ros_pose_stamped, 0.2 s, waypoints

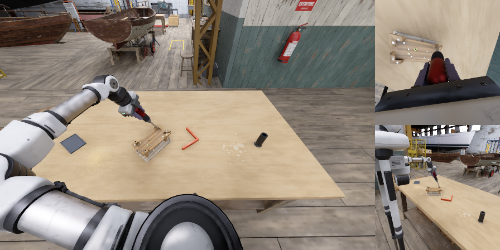R 750 245 244, 31 -25 -92, 93 -10 34, 36. Base. Head 0 46. Camera 250 0 680, 69 0 -72, 0 -100 0
pose: {position: {x: 0.7502, y: 0.2448, z: 0.2441}, orientation: {x: 0.742, y: 0.639, z: 0.034, w: 0.200}}
gripper: {position: 0.0361}
base: {forward: 0.0000, left: 0.0000, turn_left: 0.000}
head: {pan: -0.001, tilt: 0.804}

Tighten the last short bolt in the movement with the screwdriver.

pose: {position: {x: 0.7464, y: 0.2480, z: 0.2478}, orientation: {x: 0.740, y: 0.637, z: 0.038, w: 0.215}}
gripper: {position: 0.0000}
base: {forward: 0.0001, left: -0.0001, turn_left: 0.000}
head: {pan: -0.013, tilt: 0.818}
